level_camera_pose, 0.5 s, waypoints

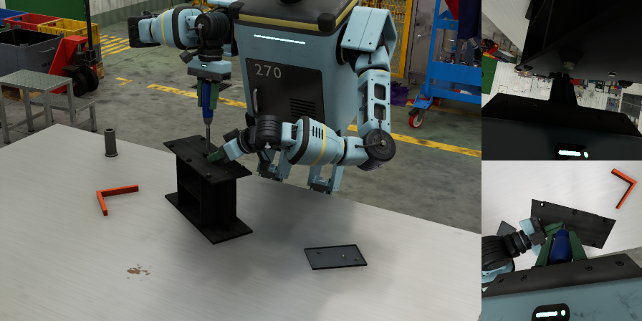R -87 602 1646, -7 99 -11, -84 0 55, 29. L -72 762 1644, -72 55 42, -51 0 -86, 2. Base. Camera 966, 0 42 91, 100 -1 0
R478651661493599489416500555029 L482691661428555542449500414002 B500500500

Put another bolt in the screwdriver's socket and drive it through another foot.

R478651661493599489416500555000 L482692661429556542450500414003
